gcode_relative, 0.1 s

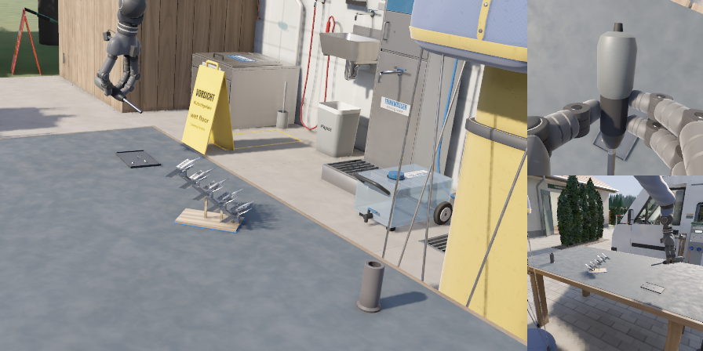R 607 -927 209, 12 -18 -98, -93 -36 -5, 25, tips 0 -25 176, 15 22 177, -15 22 177. Base. Camera 1359 998 657, -54 -78 -32, -84 54 8

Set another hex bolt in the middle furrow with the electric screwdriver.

G91 G1 X4.9 Y-1.1 Z-20.5 A-0.4 B0.3 C2.5 S9.8
